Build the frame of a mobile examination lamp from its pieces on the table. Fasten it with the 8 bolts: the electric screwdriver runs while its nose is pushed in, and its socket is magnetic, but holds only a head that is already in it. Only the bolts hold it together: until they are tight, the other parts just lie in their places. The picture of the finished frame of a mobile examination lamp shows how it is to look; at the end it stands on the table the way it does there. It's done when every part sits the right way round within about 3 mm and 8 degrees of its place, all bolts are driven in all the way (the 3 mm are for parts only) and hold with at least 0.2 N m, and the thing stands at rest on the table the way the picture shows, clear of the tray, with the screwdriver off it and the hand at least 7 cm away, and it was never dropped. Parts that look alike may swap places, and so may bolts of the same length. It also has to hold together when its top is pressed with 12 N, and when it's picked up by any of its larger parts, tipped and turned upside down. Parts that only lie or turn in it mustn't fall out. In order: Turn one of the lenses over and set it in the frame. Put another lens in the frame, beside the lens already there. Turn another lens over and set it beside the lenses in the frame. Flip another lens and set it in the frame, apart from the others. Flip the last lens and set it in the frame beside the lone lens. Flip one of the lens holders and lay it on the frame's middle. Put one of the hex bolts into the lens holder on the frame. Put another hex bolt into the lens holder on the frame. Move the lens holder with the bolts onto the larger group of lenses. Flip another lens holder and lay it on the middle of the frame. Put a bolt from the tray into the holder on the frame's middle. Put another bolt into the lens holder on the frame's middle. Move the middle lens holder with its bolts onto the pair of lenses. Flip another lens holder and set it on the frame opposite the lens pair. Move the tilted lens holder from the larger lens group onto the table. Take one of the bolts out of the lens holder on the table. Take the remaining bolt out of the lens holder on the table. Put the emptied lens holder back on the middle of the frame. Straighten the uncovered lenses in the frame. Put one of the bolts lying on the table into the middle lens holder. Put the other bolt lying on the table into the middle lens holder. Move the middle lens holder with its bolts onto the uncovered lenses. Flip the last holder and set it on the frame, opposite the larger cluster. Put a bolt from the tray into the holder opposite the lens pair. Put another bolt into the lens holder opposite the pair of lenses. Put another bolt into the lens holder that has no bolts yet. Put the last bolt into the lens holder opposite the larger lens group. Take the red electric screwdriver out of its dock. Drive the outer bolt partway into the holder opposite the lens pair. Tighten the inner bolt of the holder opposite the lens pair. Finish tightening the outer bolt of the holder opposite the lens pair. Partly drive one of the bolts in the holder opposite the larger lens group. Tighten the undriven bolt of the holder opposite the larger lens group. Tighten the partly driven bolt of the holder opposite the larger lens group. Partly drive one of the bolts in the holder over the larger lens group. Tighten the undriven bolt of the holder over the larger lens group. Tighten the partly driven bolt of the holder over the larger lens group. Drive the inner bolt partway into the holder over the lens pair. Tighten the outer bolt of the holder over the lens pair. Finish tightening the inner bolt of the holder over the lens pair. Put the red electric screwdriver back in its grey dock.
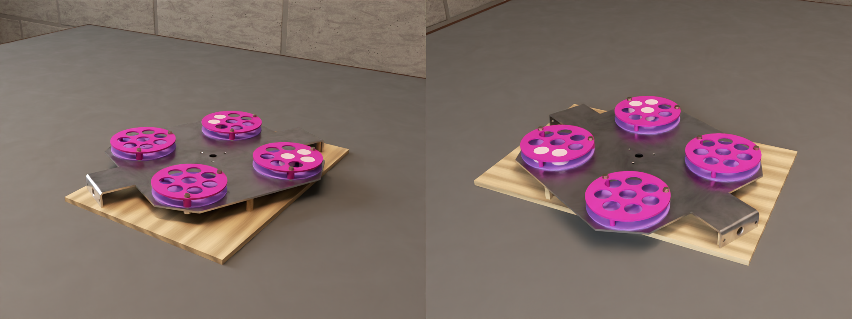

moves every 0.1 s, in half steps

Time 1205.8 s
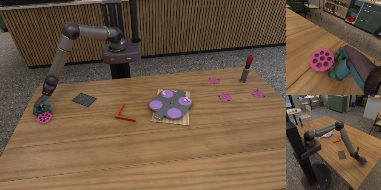C539 R329722478518591462409500458015t517526606i517568608m506544574r490540566l479539559e391604530

R490498527t499496500i499504500
R490498527
R488498528t499496500i499504500
R487498527
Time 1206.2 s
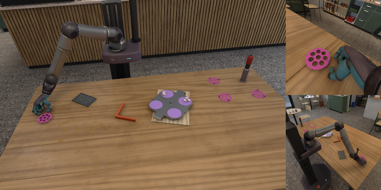C539 R328722482518591462410500457022t516522606i516573608m506544574r490540566l479539559e389604532

R489498525t500497500i500503500
R491498521
R495498516
hold
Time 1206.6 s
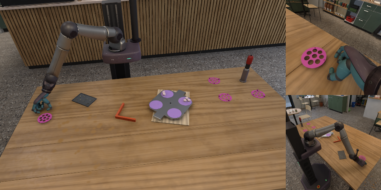C539 R326722485518591462409500458025t517520606i517575608m506544574r490540566l479539559e388603533

hold
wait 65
R502494503
R502488503
R502474503
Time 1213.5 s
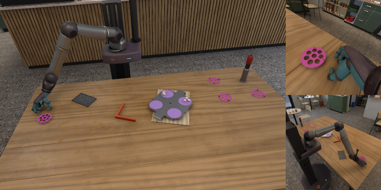C539 R326721485518591462409500457025t517520606i517575608m506544574r490540566l479539559e388603533

R501460502
R500446500
R501440502
R501444502
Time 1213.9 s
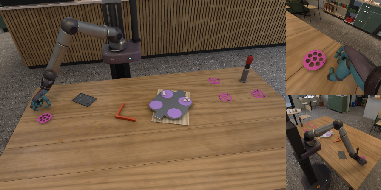C539 R326715485518591462409500458025t517520606i517575608m506544574r490540566l479539559e389598536

R501454502
R501470502e502478516
hold
R502492503
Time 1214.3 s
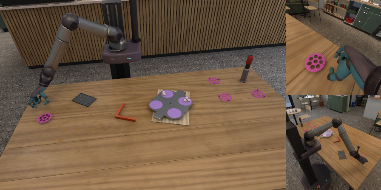C539 R326709485518591462409500458025t517520606i517575608m506544574r490540566l479539559e390593538

hold
hold
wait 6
Ri500500501m500500501
Rt500497506i499505508m500500507r500500503
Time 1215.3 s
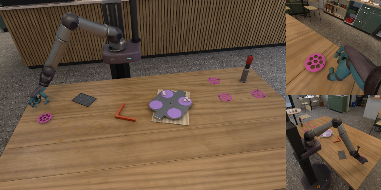C539 R326709485518591462409500458025t517519607i516575609m506544575r490540566l479539560e390593538

Rt501487515i501516516m499505527r499499519l501496509
Rt500477516i502525513m498538546r497520547l499505533
Rt498474509i504520507m498560540r495548551l495535547
Rt500482502i504512501m499553519r498560532l490562531
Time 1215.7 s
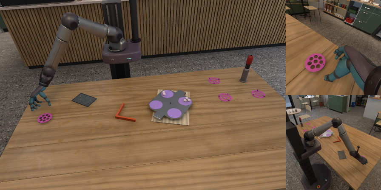C539 R326709485518591462409500458079t516496624i518601625m504579623r487560615l478546597e390593538

Rt499492499m500526503r500545507l493554508
Ri501502499m500508499r502520499l499526496
Rr501509498l502509496
Rt499499500r500504499l501506497
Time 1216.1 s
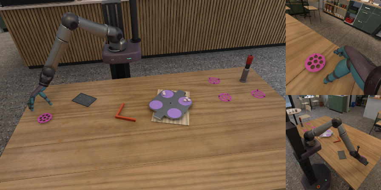C539 R326709485518591462409500458096t516488623i521602625m504606625r488605622l472600604e390593538

hold
hold
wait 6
Rt500501500i500504499
R503498498501502502500
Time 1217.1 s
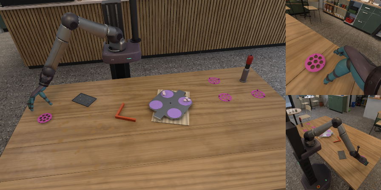C539 R326709485518591462409500458096t515488623i521604625m504606625r488607622l472604602e390593538

R507498490505502504500t500502501i500501500m500499500r500498500l500499501
R513498481512506506500i500499500
R519498469519508509500t500503501i501500500r500497500l500498501
R527500456527510510500t500501500i501500500m500497500
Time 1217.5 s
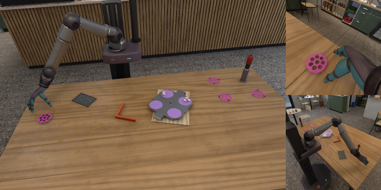C539 R327709482514594468408500460096t515491624i521602625m504605625r488603622l472602603e393592536

R533500447531512512500t500502500i500502499m500499500r500498500l500499501
R533500439533514515500t500506501i500499500m500498500
R533496439535514517500t500502500i500502499
R529496444532512517500t500499500i500502499m500498500
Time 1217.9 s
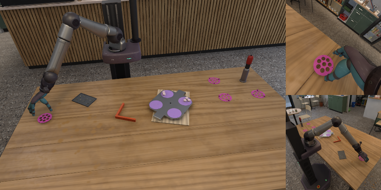C539 R332709473505599484406500467091t515495624i521598627m504603625r488602622l472600604e392592537

R527498456528510512500
R522500469521508509500
R516500478514506505500
hold
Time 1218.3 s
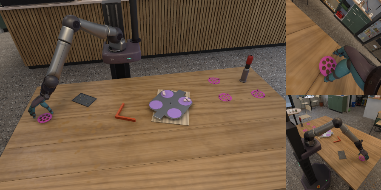C539 R335710468500600496404499471092t515492624i521597627m504602625r488602622l472600604e392595535

hold
R503498500501500502500
hold
hold
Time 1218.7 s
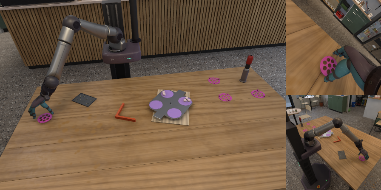C539 R335710468500600497404499471092t515492624i521597627m504602625r488602622l472600604e393596534

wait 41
R501500502
R501504502
R501512502
R501520502
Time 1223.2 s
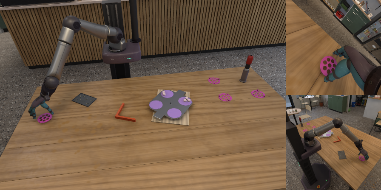C539 R335710468500600497404499471092t515492624i521597627m504602625r488602622l472600604e393596534

R502526503
R502528503
R501526502
R501520502
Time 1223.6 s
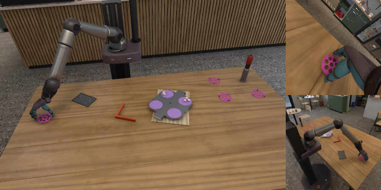C539 R335715468500600497404499471092t515492624i521597627m504602625r488602622l472600604e393599532

R501514502
R501508502
hold
hold
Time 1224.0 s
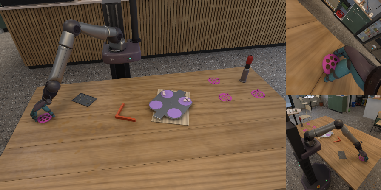C539 R335717468500600497404499471092t515492624i521597627m504602625r488602622l472600604e392600531

hold
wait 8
Rt500507500i500502498m500494500r500494500l500496502
Rt500511500i500495498m500489500r500489500
Rt500505500m500495500r500495500l500496502
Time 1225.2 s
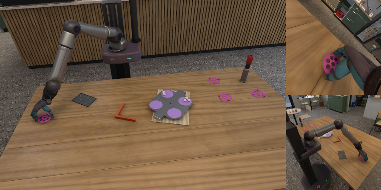C539 R335717468500600497404499471081t515498624i521594627m504595625r488594622l472597606e392600531

Ri500499499r500498500l500497501
Rt500506501i500507500m500499500
Rt500510501i500505501
Rt500508501i500501501m500498500
